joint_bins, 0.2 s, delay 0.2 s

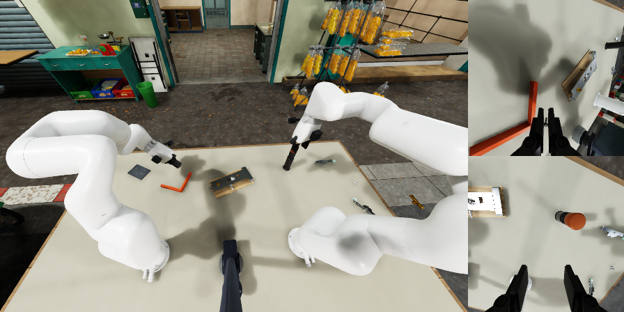R joints 34 -32 -29 132 -16 77 -10, 399 -350 289, 0 0 -100, 37 -93 0, 52. L joints 21 14 -33 125 46 72 -51, 475 274 120, -15 -63 -76, -15 -75 65, 6. Camera -83 -6 805, 65 -5 -76, -8 -100 0

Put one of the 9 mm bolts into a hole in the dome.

128 128 128 128 128 128 128 149 147 131 137 119 114 123 183 10
